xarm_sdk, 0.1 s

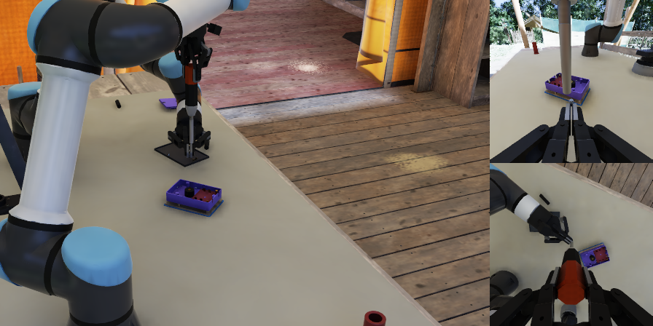R 446 153 318, 0 1 -100, 36 -93 -1, 32. L 448 173 78, -33 -91 -27, -94 34 0, 2. Camera -117 -1371 876, 39 80 -45, 91 -41 4
right.set_servo_cartesian([446.2, 153.1, 317.9, -179.5, -0.5, 21.4])
right.set_gripper_position(323)
left.set_servo_cartesian([448.0, 173.2, 78.1, -179.6, -74.6, -110.2])
left.set_gripper_position(16)

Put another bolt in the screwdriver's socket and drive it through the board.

right.set_servo_cartesian([446.1, 153.0, 318.9, -179.5, -0.5, 21.4])
right.set_gripper_position(226)
left.set_servo_cartesian([447.9, 173.4, 78.2, -179.2, -74.6, -110.5])
left.set_gripper_position(0)
